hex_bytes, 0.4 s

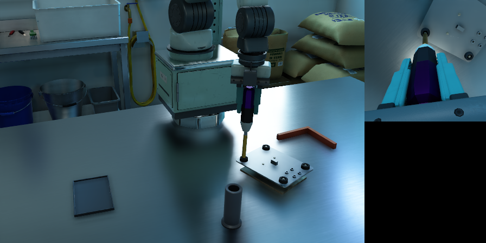R 170 403 893, 0 100 0, 98 0 -20, 32. Camera 1364, 0 44 90, 100 1 0

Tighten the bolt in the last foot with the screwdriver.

829814802800800800FFF
